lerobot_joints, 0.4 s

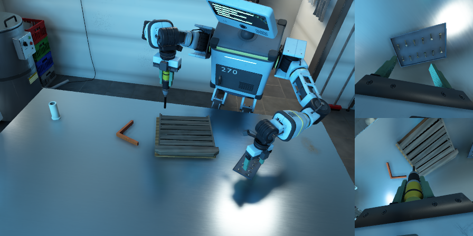R joints 142 39 -90 81 105 -106 43, 560 -260 331, 0 0 -100, 0 100 0, 32. L joints 101 31 -75 77 74 -92 92, 599 205 50, 0 0 -100, -75 66 0, 85. Torso joints 372. Base. Camera 1493 109 937, -74 -24 -63, -36 93 7
{"right_j1.pos": 141.7, "right_j2.pos": 39.3, "right_j3.pos": -90.2, "right_j4.pos": 80.5, "right_j5.pos": 104.9, "right_j6.pos": -106.1, "right_j7.pos": 43.2, "right_grip.pos": 29, "left_j1.pos": 101.5, "left_j2.pos": 30.8, "left_j3.pos": -74.9, "left_j4.pos": 77.2, "left_j5.pos": 73.7, "left_j6.pos": -92.1, "left_j7.pos": 92.2, "left_grip.pos": 78, "t1.pos": 371.8, "forward.pos": 0.0, "left.pos": 0.0, "turn_left.pos": 0.0}

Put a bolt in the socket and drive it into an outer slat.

{"right_j1.pos": 142.0, "right_j2.pos": 39.3, "right_j3.pos": -90.1, "right_j4.pos": 80.4, "right_j5.pos": 105.0, "right_j6.pos": -106.3, "right_j7.pos": 43.2, "right_grip.pos": 13, "left_j1.pos": 100.8, "left_j2.pos": 29.4, "left_j3.pos": -73.8, "left_j4.pos": 72.9, "left_j5.pos": 72.5, "left_j6.pos": -91.6, "left_j7.pos": 114.9, "left_grip.pos": 69, "t1.pos": 370.8, "forward.pos": 0.1, "left.pos": -0.2, "turn_left.pos": 0.0}
